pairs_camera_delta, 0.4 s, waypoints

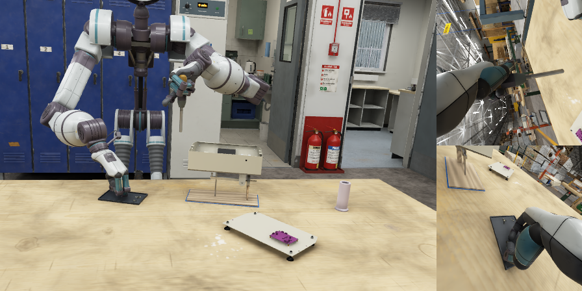R -355 179 1399, 2 95 31, 66 22 -72, 0, tips 24 44 133, 27 72 135, 9 54 93. L -82 -160 1267, 44 62 -65, 81 3 58, 0, tips 85 -118 98, 31 -45 89, 7 -49 79. Base. Camera 532, 6 -97 -24

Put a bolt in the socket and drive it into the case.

R: position x=+0 y=+4 z=+1 thumb thumb_x=+0 thumb_y=+0 thumb_z=+0 index index_x=-1 index_y=+0 index_z=+1 middle middle_x=+0 middle_y=+0 middle_z=+0 | L: position x=+0 y=+0 z=+0 rotation rx=+0.3 ry=+0.0 rz=+0.2 thumb thumb_x=-2 thumb_y=+0 thumb_z=+1 index index_x=+0 index_y=-1 index_z=-4 middle middle_x=+0 middle_y=-3 middle_z=-5 | base forward=+0 left=+0 turn_left=+0.0
